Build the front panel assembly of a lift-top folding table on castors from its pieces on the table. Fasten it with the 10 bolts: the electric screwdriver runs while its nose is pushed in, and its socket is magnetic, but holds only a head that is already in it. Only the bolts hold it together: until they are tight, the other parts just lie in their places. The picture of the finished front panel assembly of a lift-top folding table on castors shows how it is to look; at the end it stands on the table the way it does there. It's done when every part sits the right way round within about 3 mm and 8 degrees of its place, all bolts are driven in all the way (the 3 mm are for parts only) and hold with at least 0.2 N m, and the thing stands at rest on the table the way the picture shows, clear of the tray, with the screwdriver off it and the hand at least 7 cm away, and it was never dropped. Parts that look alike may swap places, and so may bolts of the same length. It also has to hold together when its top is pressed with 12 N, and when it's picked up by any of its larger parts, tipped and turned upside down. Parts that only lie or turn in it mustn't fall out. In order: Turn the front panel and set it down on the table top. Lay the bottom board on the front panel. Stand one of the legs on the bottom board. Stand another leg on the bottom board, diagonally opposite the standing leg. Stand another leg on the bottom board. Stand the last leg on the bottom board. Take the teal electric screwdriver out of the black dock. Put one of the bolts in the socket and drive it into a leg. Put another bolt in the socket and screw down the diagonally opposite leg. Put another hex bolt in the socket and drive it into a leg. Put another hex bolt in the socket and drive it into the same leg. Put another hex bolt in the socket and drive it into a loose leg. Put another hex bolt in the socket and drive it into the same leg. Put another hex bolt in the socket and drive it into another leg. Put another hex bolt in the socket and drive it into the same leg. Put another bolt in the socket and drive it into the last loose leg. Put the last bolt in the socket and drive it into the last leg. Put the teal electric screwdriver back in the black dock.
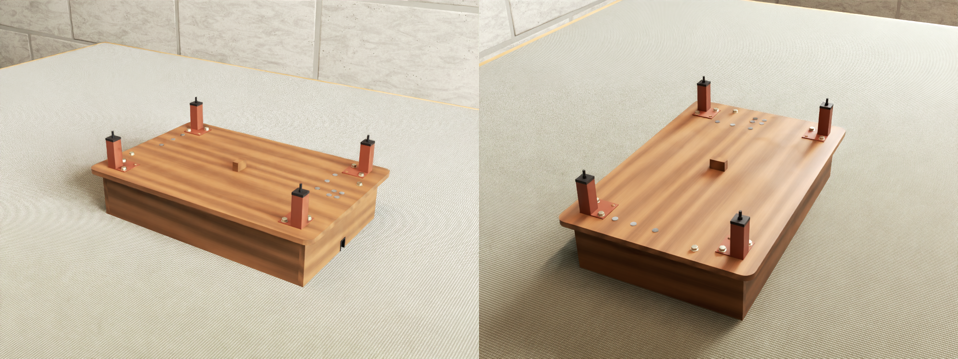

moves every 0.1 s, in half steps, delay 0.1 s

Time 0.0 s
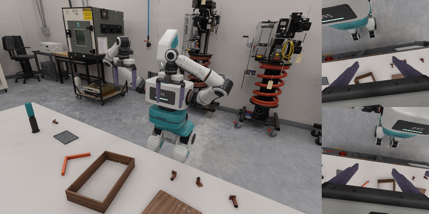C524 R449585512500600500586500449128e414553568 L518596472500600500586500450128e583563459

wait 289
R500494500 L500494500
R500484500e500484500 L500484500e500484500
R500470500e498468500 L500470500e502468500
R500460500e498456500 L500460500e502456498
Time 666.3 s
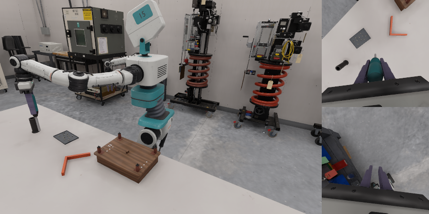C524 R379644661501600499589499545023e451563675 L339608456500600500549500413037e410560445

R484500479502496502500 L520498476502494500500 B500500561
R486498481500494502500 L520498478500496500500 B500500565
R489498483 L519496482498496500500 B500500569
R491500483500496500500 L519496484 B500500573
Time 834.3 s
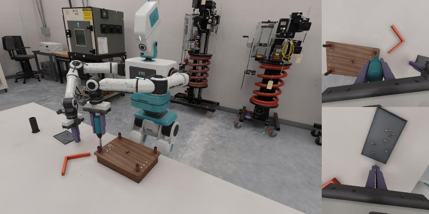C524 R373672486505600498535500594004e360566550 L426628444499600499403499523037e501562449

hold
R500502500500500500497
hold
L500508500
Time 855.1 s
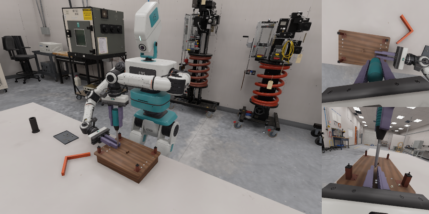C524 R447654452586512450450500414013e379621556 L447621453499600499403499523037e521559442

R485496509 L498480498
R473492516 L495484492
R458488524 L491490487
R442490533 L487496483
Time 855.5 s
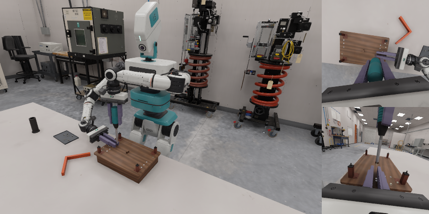C524 R444653455585514450449500414013e376619558 L446618452499600499403499524037e521557443

R427490540 L482500479
R417494545508500501500 L482502477
R413500545520502504500e463450535 L482502477
R415506541537506509496 L482500477
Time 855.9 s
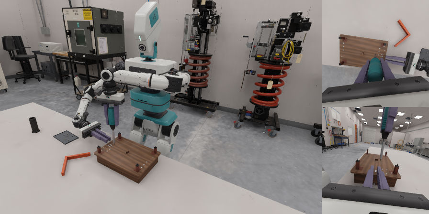C524 R429651463585516450449502414013e370614567 L442618448499600500403499524037e518557443

R417516535553510512500 L482500477
R416524531561514515500 L482502477
R416524529568520517505 L484502477
R414524529570526520500 L484500477
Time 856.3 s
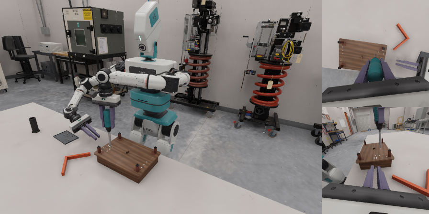C524 R410654471579541454442528424008e362599572 L438618443499600500403499524037e514558444

R412524531566530523500 L482500477
R412524533564536523500 L480502478
R410524533560540525500 L480504480
R410522533557544529500 L483506485
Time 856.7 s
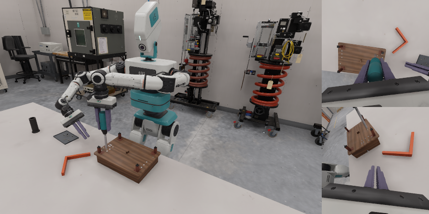C524 R391659478561572467422548459008e358587571 L434619438499600500403499524037e509558446

R408518534555546532500 L481508493
R408516532551548534500 L480510502
R408516530545552536500 L479512508
R414514529537550537500e502474470 L483512509
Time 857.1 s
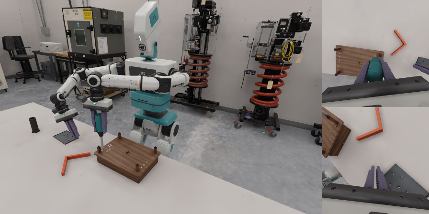C524 R371663486534593485407535508008e357580567 L430621436499600499403499524037e505559448

R424512526531544534500 L489508507
R440510521522534526500 L494502502
R461508513516524519500
R479504508509514511500
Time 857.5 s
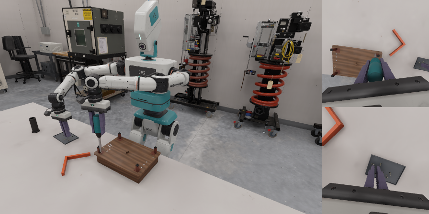C524 R353666492506600502411505546008e357576560 L427624437499600499403499524037e502560449

hold
R498500502500500502500 L500498500
hold
hold
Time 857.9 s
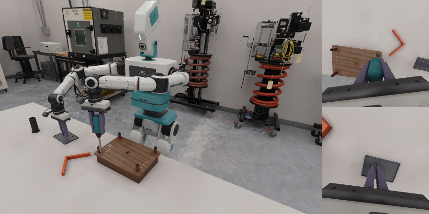C524 R352666492503600505413500549008e358576560 L427623437499600499403499524037e502560449

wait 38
R500502500
R500506500 L500500502
R500512500 L500502502
R500518502500498500500 L500504500
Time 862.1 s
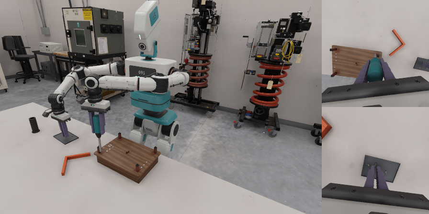C524 R352667492503600505413500549008e358576560 L427624437499600499403499524037e502560449

R500520504 L500504500
R502516502 L500504502
R502510500
R500508500 L500504500
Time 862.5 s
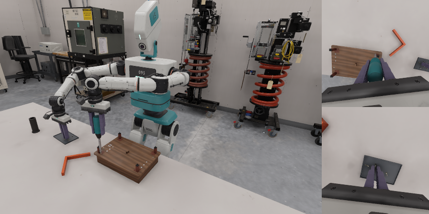C524 R352671493503600505412500548008e358578559 L427625437499600499403499523037e502560449

R500506500
R500504500
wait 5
R500502500500500500497
L502502502
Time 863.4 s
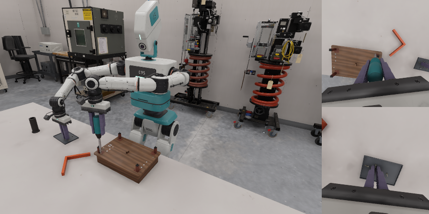C524 R352672493503600505412500548008e358578559 L427625437499600499403499524037e502560449

hold
hold
hold
R500502500500500500497
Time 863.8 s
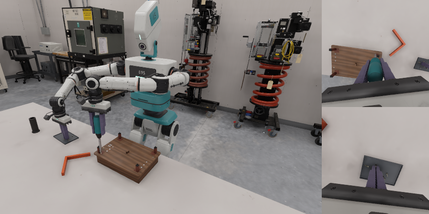C524 R352672493503600505412500548002e358578559 L427625438499600499403499523037e503560449

hold
hold
R500502500500500500504
L502504502
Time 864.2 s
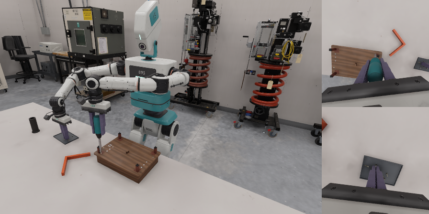C524 R352672493502600504412500548001e358578559 L427625438499600499403499523037e503560449

L502504504
hold
L500496504
hold
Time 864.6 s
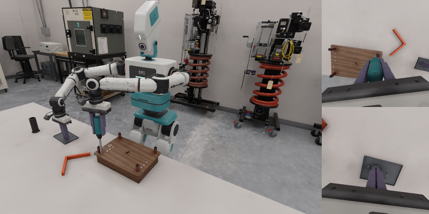C524 R352672493502600504412500548002e358578559 L428626438499600499403499524037e503561448

L500496502
hold
hold
hold
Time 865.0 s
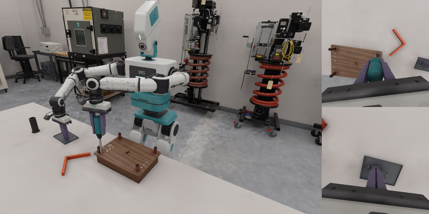C524 R352672493502600504412500548002e358578559 L428625438499600499403499523037e503561448

hold
hold
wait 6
R502498500500498498500
R506490500500496496500 L500500500
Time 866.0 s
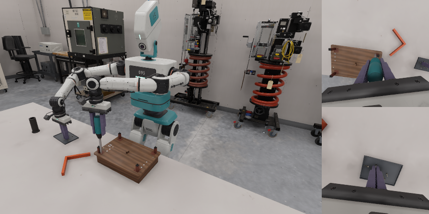C524 R352672493502600504412500548002e358578559 L428625438499600499403499524037e503561448

R521480492493488491500 L500502498
R545474484484476481500 L500502498
R566476477475464470500 L500502498
R582480471469454462500 L500504500
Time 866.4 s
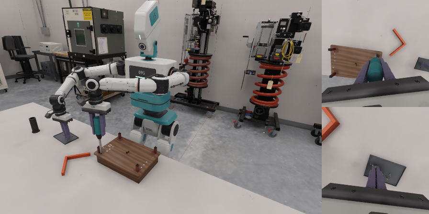C524 R357668491510600499408509539002e357577562 L427626438499600499403499523037e503561449

R592482466461450463500 L500504500
R594482466457452465500 L502504500
R594480466451452466500
R592478466447454468500
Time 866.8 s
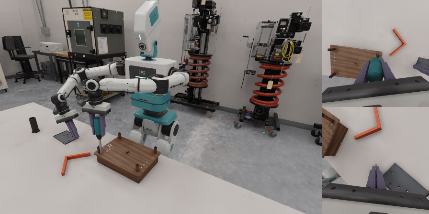C524 R376664484539590482408539498002e357581567 L427627438499600499403499524037e503561449

R588476467443458471500 L500504500
R590476467440462473500
R590476467438466475500 L500506500
R588474467434470479500
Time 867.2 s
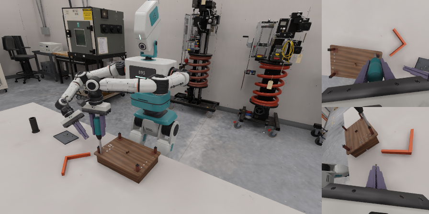C524 R396659477565567465426546451002e359590571 L427627438499600499403499523037e503561449

R586472467432474481500e522556500 L500506500
R584472471430478482500
R582474469434484483500
R582480469445490486500
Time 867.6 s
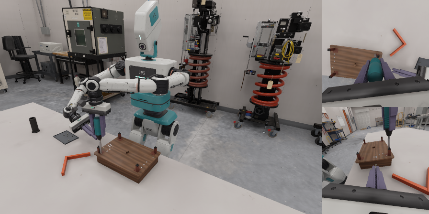C524 R414653469581535454445522420002e364602571 L427627438499600499403499523037e503562449

R579488465463494491500
R577496462480498496500 L500506500
R573502458
R571506458e521514460
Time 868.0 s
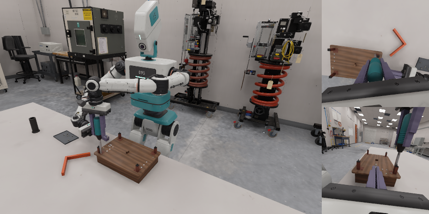C524 R434651460586514450450500413002e374616563 L427627438499600499403499523037e503562449

R559510465
R544512474 L500508500
R529514486500500500500
R515514491
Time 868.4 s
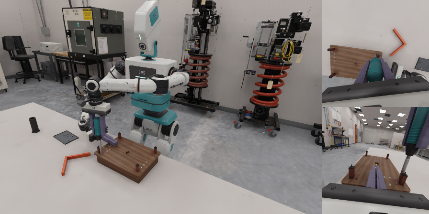C524 R445652454586514450450500413002e377618558 L427627438499600499403499523037e503562449

R506518496
R502518500
R498520500
R498524500
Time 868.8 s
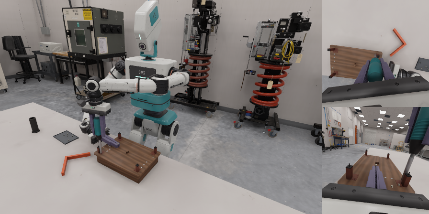C524 R447654453586512450450500413002e380620556 L427627438499600499403499523037e503562449

hold
hold
hold
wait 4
L500508500
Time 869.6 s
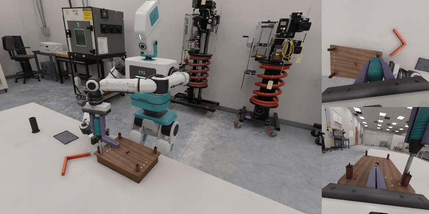C524 R447654453586511451450500413002e380621556 L427627438499600499403499523037e503562449

L500510500
hold
L500510498
hold
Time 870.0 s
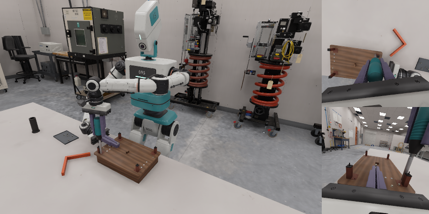C524 R447654453586511451450500413002e380621556 L427627438499600498403499523037e503562449

L500510500
hold
hold
hold
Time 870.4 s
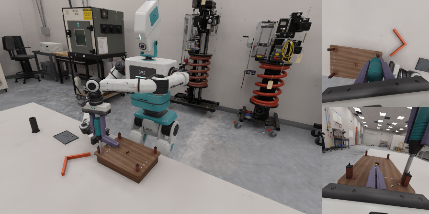C524 R447654453586511451450500413002e380621556 L427627438499600498403499523037e503562449

L500510500
hold
hold
hold
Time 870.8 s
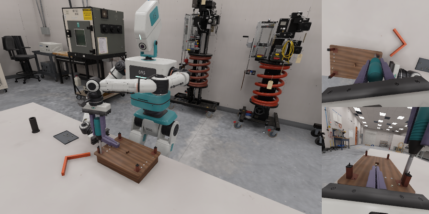C524 R447654453586511451450500413002e380621556 L427628438499600498403499523037e503562449

hold
hold
L500510500
hold
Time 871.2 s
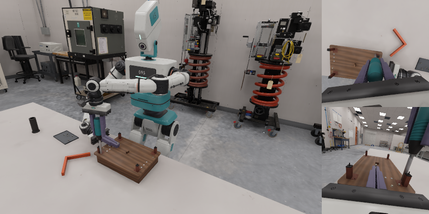C524 R447654453586511451450500413002e380621556 L427628438499600498403499523037e503562449

L500510500
hold
L502510500
hold
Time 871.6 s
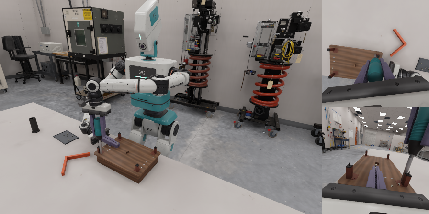C524 R447654453586511451450500413002e380621556 L427628438499600498403499523037e503562449

L500510500
hold
hold
hold
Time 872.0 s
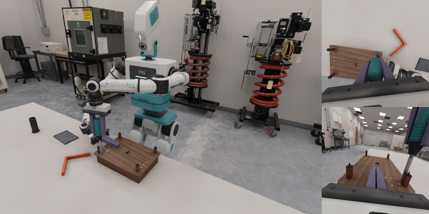C524 R447654453586511451450500413002e380621556 L427628438499600498403499523037e503562449

hold
hold
hold
L500510500
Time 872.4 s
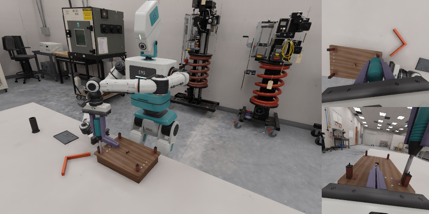C524 R447654453586511451450500413002e380621556 L427628438499600498403499523037e503562449

hold
hold
L500510500
hold
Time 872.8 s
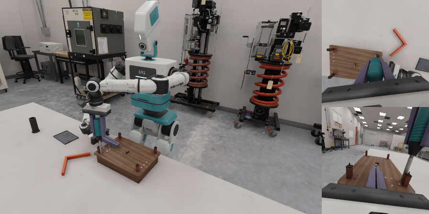C524 R447654453586511451450500413002e380621556 L427628438499600498403499523037e503562449

L500510498
hold
hold
hold
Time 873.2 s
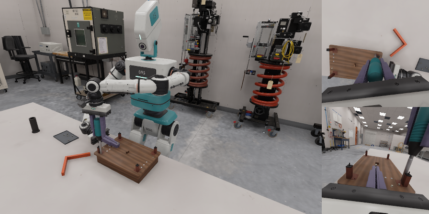C524 R447654453586511451450500413002e380621556 L427628438499600499403499523037e503562449

hold
hold
hold
hold
L500510500
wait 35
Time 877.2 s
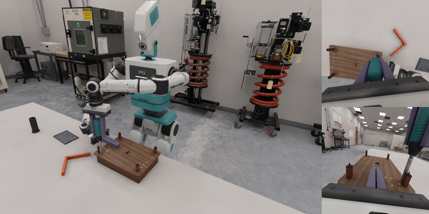C524 R447654453586511451450500413002e380621556 L427628438499600498403499523037e503562449

hold
hold
hold
hold
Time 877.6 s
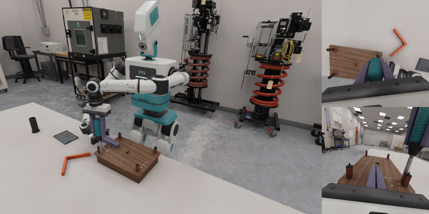C524 R447654453586511451450500413002e380621556 L427628438499600498403499523037e503562449

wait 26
L500508500
L500504500
L502496500
L504486498
L510472495
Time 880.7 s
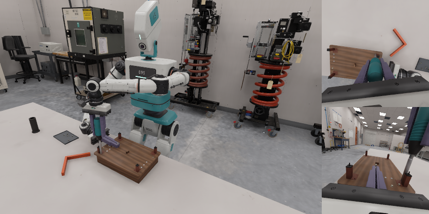C524 R447654453586511451450500413002e380621556 L427628438499600498403499524037e503562449

L517456491
L522456494
L531462506
L540472525
